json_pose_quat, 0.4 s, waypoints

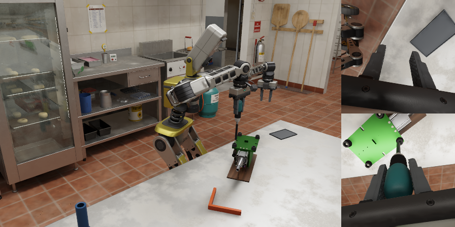R 398 -235 304, 0 0 -100, -27 -96 0, 34. L 405 297 210, 0 0 -100, 100 -1 0, 40. Base. Camera 799 -1554 798, -47 81 -35, 86 51 -1
{"right": {"position": [0.398, -0.235, 0.304], "rotation": [0.002, -0.991, 0.134, -0.001], "gripper": 0.034}, "left": {"position": [0.405, 0.297, 0.210], "rotation": [0.003, 0.710, 0.705, 0.000], "gripper": 0.040}, "base": [0.000, 0.000, 0.000]}

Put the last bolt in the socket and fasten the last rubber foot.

{"right": {"position": [0.399, -0.237, 0.302], "rotation": [0.001, -0.991, 0.134, -0.001], "gripper": 0.025}}
